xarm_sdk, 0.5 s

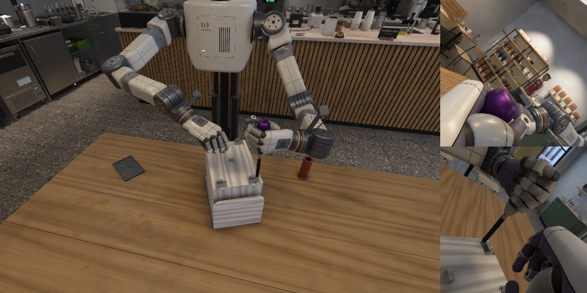R 594 108 270, 12 32 -94, 34 88 34, 3, tips 17 34 106, 18 61 107, 6 43 74, -9 40 66, -21 39 59. L 567 179 375, -44 -89 10, -90 43 -10, 0, tips 36 -64 103, 19 -35 73, 5 -34 71, -9 -31 64, -21 -31 62. Base. Camera 1103 223 712, -77 -16 -62, -21 98 0
right.set_servo_cartesian([593.9, 107.6, 270.0, 160.2, 0.1, 158.9])
right.set_gripper_position(31)
right.move_thumb(17.4, 33.6, 105.9)
right.move_index(18.0, 61.1, 107.5)
right.move_middle(6.2, 43.0, 73.8)
right.move_ring(-9.5, 40.2, 65.8)
right.move_little(-21.1, 38.9, 59.4)
left.set_servo_cartesian([566.7, 179.4, 375.0, -46.9, -82.0, 110.8])
left.set_gripper_position(0)
left.move_thumb(36.4, -64.3, 102.8)
left.move_index(19.5, -34.6, 72.7)
left.move_middle(5.4, -33.7, 71.4)
left.move_ring(-9.1, -31.3, 64.3)
left.move_little(-21.3, -30.6, 62.0)
base.move(0.0, 0.0, 0.0)

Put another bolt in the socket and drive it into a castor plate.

right.set_servo_cartesian([594.0, 107.6, 270.0, 160.2, 0.1, 158.9])
right.set_gripper_position(27)
right.move_thumb(17.4, 33.7, 105.9)
right.move_index(18.0, 60.7, 107.3)
right.move_middle(6.1, 43.2, 74.1)
right.move_ring(-9.5, 39.5, 65.2)
right.move_little(-20.8, 38.6, 58.6)
left.set_servo_cartesian([567.0, 178.0, 368.7, -45.3, -82.0, 109.3])
left.move_thumb(34.1, -73.6, 96.6)
left.move_index(20.6, -42.5, 54.6)
left.move_middle(7.4, -44.7, 56.4)
left.move_ring(-10.9, -42.1, 55.2)
left.move_little(-22.3, -39.6, 49.0)
